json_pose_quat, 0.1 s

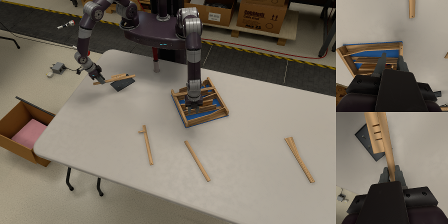R 376 -281 121, -18 30 -94, 85 53 0, 19. L 464 348 136, -1 0 -100, 38 -93 0, 33. Base. Camera 1422 571 1372, -58 -23 -78, -32 95 -4
{"right": {"position": [0.376, -0.281, 0.121], "rotation": [0.153, -0.479, -0.860, -0.088], "gripper": 0.019}, "left": {"position": [0.464, 0.348, 0.136], "rotation": [0.001, -0.981, -0.192, 0.003], "gripper": 0.033}, "base": [0.000, 0.000, 0.000]}

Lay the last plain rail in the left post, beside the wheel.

{"right": {"position": [0.376, -0.280, 0.121], "gripper": 0.009}, "left": {"position": [0.464, 0.349, 0.135]}, "base": [0.000, 0.064, 0.000]}
